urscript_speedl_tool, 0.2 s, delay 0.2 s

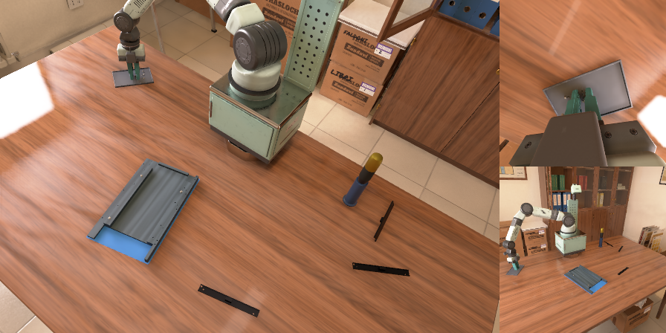R -344 926 1151, 2 99 -14, -99 0 -16, 12. Camera 1703, 10 78 62, 99 -12 0

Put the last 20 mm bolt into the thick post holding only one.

speedl(in_tool([0.005, 0.000, -0.059, 0.01, 0.22, 0.00]), a=5)
rq_move(221)
